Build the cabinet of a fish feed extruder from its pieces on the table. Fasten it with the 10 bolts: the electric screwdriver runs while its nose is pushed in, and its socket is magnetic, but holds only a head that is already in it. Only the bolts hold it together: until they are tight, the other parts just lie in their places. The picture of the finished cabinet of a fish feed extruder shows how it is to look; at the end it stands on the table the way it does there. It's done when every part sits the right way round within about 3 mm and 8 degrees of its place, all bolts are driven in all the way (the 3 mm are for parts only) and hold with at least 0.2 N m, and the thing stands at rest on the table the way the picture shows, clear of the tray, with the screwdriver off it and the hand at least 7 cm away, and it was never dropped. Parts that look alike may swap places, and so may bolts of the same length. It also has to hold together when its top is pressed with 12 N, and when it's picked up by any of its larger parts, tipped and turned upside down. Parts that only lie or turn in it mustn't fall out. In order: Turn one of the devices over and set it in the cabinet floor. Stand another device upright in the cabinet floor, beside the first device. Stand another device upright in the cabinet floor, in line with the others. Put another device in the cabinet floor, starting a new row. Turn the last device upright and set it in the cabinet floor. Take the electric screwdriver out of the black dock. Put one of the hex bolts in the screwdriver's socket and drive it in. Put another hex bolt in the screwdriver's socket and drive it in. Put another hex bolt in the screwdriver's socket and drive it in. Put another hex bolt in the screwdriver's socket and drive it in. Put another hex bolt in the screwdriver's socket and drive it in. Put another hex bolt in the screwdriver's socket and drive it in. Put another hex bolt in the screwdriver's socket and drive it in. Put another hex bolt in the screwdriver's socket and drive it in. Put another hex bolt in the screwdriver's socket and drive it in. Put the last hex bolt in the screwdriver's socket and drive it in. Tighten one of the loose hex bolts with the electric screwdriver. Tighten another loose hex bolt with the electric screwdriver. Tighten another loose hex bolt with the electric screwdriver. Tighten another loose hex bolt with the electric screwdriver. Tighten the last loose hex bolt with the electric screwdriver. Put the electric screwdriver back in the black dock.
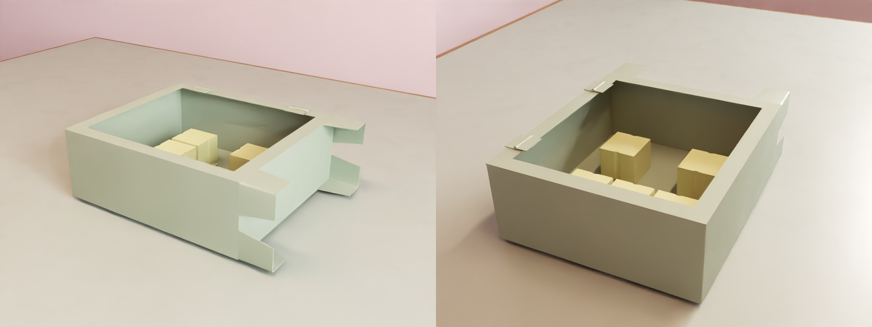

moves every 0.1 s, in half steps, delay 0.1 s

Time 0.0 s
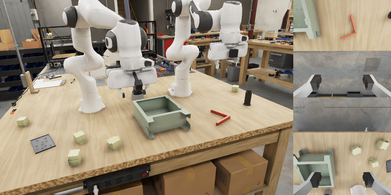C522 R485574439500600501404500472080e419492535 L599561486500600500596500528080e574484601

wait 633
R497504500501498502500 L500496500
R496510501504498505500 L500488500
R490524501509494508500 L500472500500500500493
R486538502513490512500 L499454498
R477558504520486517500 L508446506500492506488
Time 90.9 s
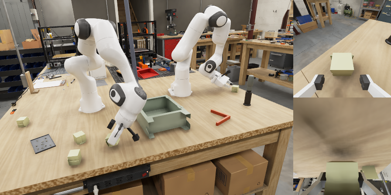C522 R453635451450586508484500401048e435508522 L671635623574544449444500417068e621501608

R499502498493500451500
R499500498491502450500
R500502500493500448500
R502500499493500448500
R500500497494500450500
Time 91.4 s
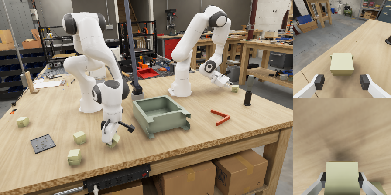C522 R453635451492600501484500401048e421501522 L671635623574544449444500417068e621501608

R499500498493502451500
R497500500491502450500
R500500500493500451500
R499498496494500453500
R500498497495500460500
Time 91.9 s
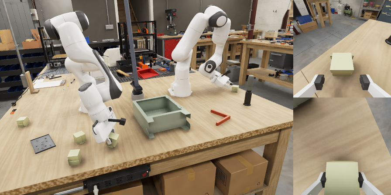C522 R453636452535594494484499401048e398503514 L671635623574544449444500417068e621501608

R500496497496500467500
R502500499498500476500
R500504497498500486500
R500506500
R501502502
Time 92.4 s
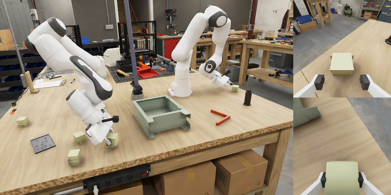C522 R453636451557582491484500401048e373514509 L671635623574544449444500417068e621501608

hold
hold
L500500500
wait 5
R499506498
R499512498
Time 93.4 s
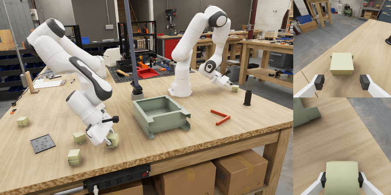C522 R453636451557581491484500401048e373515508 L670635623574544450444500417068e621501608

R500516500500500497500
R500514500
R500514500
R502510499
R500506500
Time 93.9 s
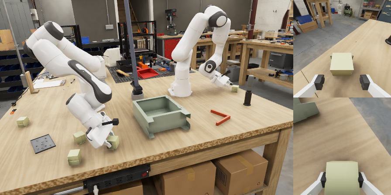C522 R453640451558581491484500401048e371519506 L670635623574544450444500417068e621501608

R499502498
R497502500
R498502501
R500502503
R501500502500500500520
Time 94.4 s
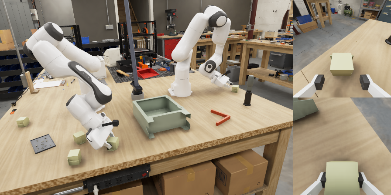C522 R453641451558581491484500401048e371520506 L670635623574544450444500417068e621501608

hold
hold
hold
hold
hold
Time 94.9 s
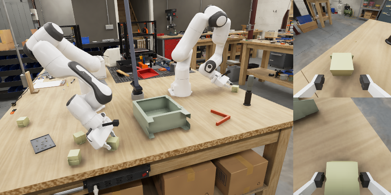C522 R453641451558581491484500401068e371520506 L670635623574544450444500417068e621501608

hold
R494494500
R490488501498500501500
R489486499493492504500
R494488502487484506500
R496492501481476511500
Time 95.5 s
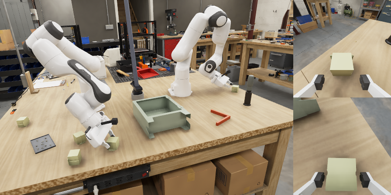C522 R451639451557581490488496401068e371518507 L670635623574544450444500417068e621501608

R498494501475470514500
R502496499473464515500
R500496500472464516500
R501496502472462516500
R498498501472462516500
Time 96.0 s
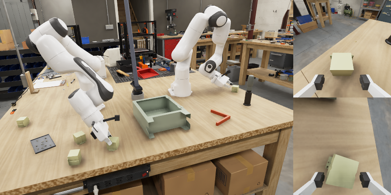C522 R451637452550586486520473406068e376513509 L670635623574544450444500417068e621501608

R499498498473462518500
R500496497474462519500
R502494499476462518500
R501496502476462518500
R498496501477462519500
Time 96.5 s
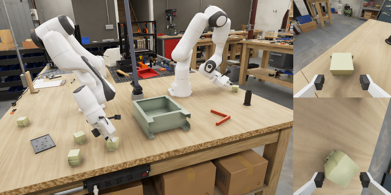C522 R451636451542589482556459428068e384509510 L670635623574544450444500417068e621501608

R498496501477462519500
R499496498477462519500
R500498500480460520504
R500496500481460521500
R497494500481460521500
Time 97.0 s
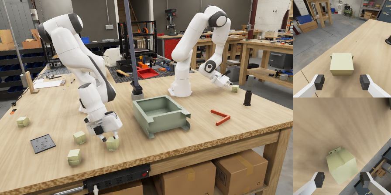C522 R451636451533591477584460464068e394505512 L670635623574544450444500417068e621501608

R500494500481460521497
R500494500483460523500
R501496502483460523500
R498496501484460524500
R498498501485460523500
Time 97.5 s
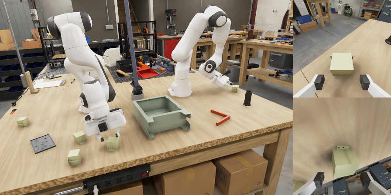C522 R450634451524593472597476505069e405502516 L670635623574544450444500417068e621501608

R500494500485460523500
R497496500487460524500
R500494497488460526504
R500494497488460526500
R502494499488460526500
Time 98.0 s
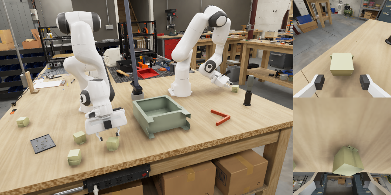C522 R450633451515593468590500543073e416500521 L670635623574544450444500417068e621501608

R500496500489460528497
R498498501491460526500
R498498501492460528500
R498496501492460528500
R503494500495460528500
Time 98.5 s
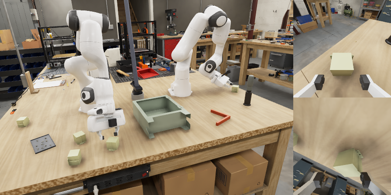C522 R450632451506593463564525572070e426500527 L670635623574544450444500417068e621501608

R500496500495460528500e535502526
R500496500495462528500
R500498503496464527500
R499496498497472521500
R499498498499478517500
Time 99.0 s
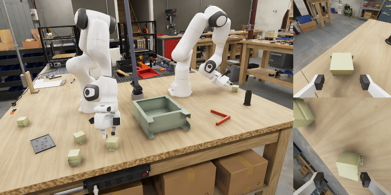C522 R450631451497592460527539588070e435500533 L670635623574544450444500417068e621501608

R500500500499486511500
R500500500499492508500
R500500500498496504500
hold
hold
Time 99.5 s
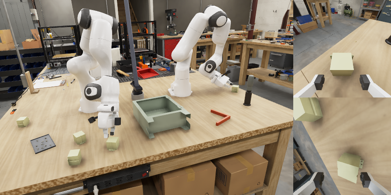C522 R450630451494591458514542590070e438501535 L670635623574544450444500417068e621501608

hold
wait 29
R501504502
R501512502
R500522503
R498532504
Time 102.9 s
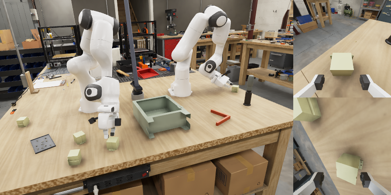C522 R450632451494591458515542589070e439502535 L670635623574544450444500417068e621501608

R498532504
R497528503
R497516500
R498508501
hold
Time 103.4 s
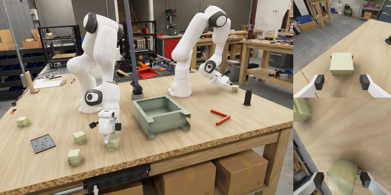C522 R450638452494591458515542589070e445508533 L670635623574544450444500417068e621501608

hold
R500500500500498500495
hold
hold
R500500500500500500495
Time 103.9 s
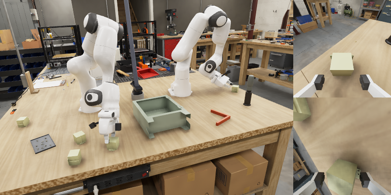C522 R450639452494591458514542590065e445508533 L670635623574544450444500417068e621501608

R500500500500502500495
R500500500500500500495
R500500500500500500495
R500500500500500500495
R500500500502500499495
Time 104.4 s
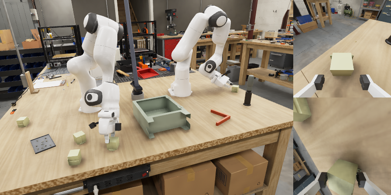C522 R450638452494591458514542589054e445508533 L670635623574544450444500417068e621501608

hold
hold
R500500500500500500495
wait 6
R500492500
R500482500
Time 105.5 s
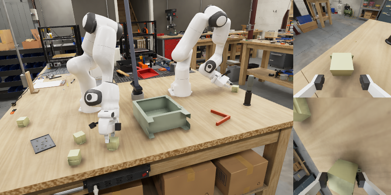C522 R450638452495591459515542590054e444507532 L670635623574544450444500417068e621501608

R502464499
R506450500502504499500
R518436511503516495500
R529430522507530489495
R541440533511540485500
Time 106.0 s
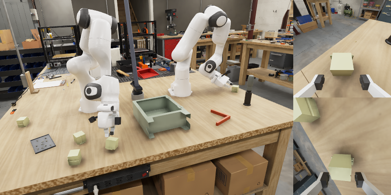C522 R451628453494591460520541589049e435499536 L670635623574544450444500417068e621501608

R491518492498490504500
R475542480493472511505
R475530489497486505505
R506494498497500497505
R498502501501500502505
